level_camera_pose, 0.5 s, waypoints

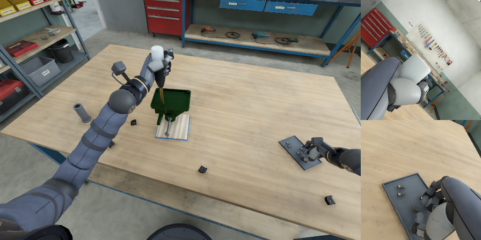R 525 623 329, -21 97 13, 54 0 84, 6, tips 17 32 107, 18 63 108, 6 43 74, -10 40 66, -22 39 60. L -10 265 481, 95 -7 30, 31 17 -93, 0, tips 36 -64 103, 20 -35 74, 6 -33 73, -9 -28 70, -20 -27 68. Base. Head 7 50. Camera 636, 0 77 64, 100 0 0
R631656332479597513554500584006t500500500i500500500m500500500r500500500l500500500 L497566370595493530531517407000t500500500i500500500m500500500r500500500l500500500 B500500500 E500500

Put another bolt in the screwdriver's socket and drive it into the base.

R630659333479597513553500585006m500501500l500500499 L497566370595493530531517406000t498491493i501491477m500489480r499487477l499489480
